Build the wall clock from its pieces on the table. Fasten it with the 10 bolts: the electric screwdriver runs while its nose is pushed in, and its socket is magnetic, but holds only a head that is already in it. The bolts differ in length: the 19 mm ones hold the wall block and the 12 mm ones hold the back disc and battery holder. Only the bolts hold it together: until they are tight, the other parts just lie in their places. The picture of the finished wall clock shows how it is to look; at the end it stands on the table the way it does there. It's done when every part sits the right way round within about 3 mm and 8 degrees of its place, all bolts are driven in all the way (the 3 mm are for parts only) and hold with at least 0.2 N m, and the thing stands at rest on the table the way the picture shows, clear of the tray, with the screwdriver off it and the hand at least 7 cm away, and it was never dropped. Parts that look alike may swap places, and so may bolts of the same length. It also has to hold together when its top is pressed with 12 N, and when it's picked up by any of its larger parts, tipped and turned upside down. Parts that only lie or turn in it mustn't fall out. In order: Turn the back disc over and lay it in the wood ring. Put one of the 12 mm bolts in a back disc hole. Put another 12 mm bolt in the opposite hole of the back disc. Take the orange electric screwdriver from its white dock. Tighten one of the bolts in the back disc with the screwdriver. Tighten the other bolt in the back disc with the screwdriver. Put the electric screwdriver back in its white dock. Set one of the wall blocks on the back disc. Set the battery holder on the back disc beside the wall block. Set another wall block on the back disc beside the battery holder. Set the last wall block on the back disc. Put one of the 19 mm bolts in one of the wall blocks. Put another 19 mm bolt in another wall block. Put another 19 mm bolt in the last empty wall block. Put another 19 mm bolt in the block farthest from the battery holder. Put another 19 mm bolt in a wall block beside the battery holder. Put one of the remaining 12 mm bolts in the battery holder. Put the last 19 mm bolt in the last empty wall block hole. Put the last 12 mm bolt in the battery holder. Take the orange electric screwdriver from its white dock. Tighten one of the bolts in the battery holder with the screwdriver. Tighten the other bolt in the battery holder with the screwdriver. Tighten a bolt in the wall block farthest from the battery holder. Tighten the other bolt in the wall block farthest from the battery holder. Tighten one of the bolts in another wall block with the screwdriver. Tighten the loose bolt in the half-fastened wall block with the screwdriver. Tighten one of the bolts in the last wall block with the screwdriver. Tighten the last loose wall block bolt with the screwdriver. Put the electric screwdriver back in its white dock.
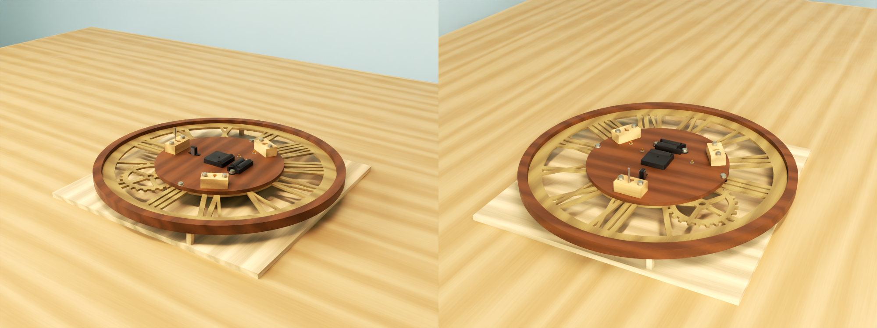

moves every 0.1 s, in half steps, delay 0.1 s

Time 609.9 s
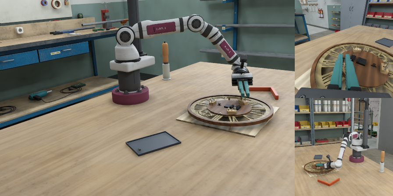C518 R587590513482522404402505520006

hold
hold
hold
R503500500
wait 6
R500502500
R500506500
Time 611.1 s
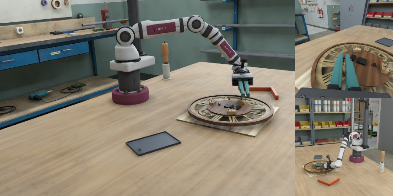C518 R588590513482522404402505520006

R500508500
R500510500
hold
hold
hold
